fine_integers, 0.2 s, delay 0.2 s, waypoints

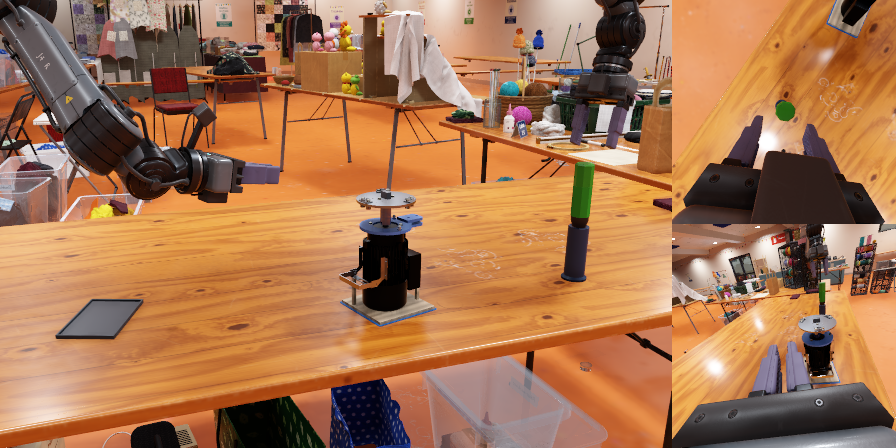R 248 -120 1013, -8 98 -17, 100 8 0, 12. L 420 482 1032, 7 -33 -94, -98 -19 -1, 58. Base. Camera 1160 -602 1236, -79 53 -29, 56 83 -1
24781,-11985,101327,-12682,-13823,-10665,1247,42009,48187,103156,22327,-18494,4042,5771,0,0,0

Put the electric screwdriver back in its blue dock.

24800,-11976,101340,-12686,-13822,-10662,1247,42006,48184,103424,22298,-18468,4036,5771,13,39,-9
